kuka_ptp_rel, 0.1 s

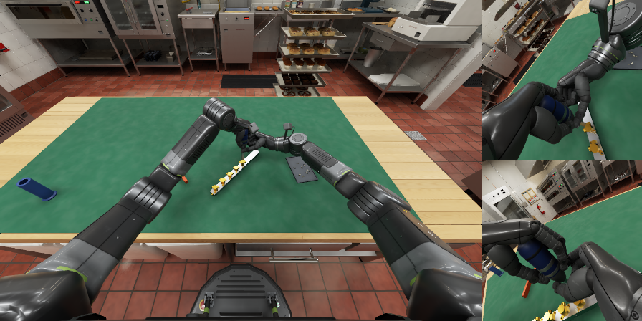R joints 57 24 -60 58 133 -45 -7, 589 -8 112, -33 89 -31, 94 35 0, 7, tips 14 30 124, 17 61 125, 7 45 63, -10 43 56, -22 42 51. L joints 57 7 -41 82 32 -81 15, 589 -9 140, 2 -2 -100, -87 50 -3, 24, tips 21 -27 124, 24 -67 125, 6 -66 125, -10 -43 56, -21 -42 51. Torso joints 265. Base. Head 0 46. Camera 105 -1 591, 65 0 -76, 0 -100 0

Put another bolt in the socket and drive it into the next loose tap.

R: GRIP(11.8)
R: SET_thumb({thumb_x 0.0, thumb_y -3.4, thumb_z 0.0})
R: SET_index({index_x 0.0, index_y 3.5, index_z 0.0})
R: SET_middle({middle_x 0.0, middle_y -0.1, middle_z 1.0})
R: SET_ring({ring_x 0.1, ring_y -0.2, ring_z 1.3})
R: SET_little({little_x -0.3, little_y 0.0, little_z 1.0})
L: GRIP(8.8)
